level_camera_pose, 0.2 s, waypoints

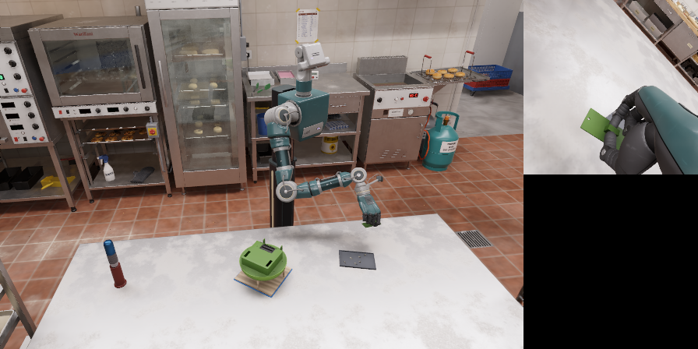R 460 969 1228, 2 100 -5, 33 -5 -94, 0, tips 18 38 105, 19 57 107, 6 44 64, -10 42 57, -21 41 52. Base. Camera 1069, -1 50 87, 100 2 0
R615742557502600495533495406000t500500500i500500500m500500500r500500500l500500500 B500500500

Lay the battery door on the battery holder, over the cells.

R602740552501600494524494403000t501503499i500498499r500499500
